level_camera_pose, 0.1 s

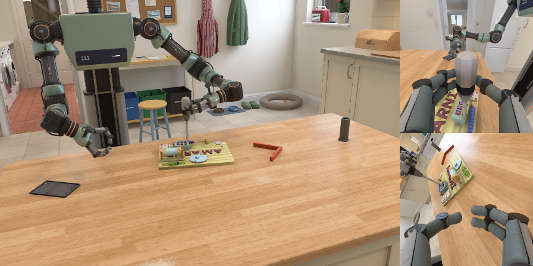R -369 512 1295, 77 57 28, -20 63 -75, 14, tips 0 -16 129, 12 15 131, -12 15 131. L -71 420 1488, -92 21 -32, -33 0 94, 27, tips 0 22 144, 12 -23 146, -12 -22 146. Base. Camera 617, -1 34 94, 100 4 0
R408628574577557528480563425014t500500500i500500500m500500500 L482605622408521468467500594027t500500500i500500500m500500500 B500500500

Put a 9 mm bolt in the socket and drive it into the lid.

R408628574577557528481563425014t500500501 L482604622408521468467501594013t500469485i500525490m500525490
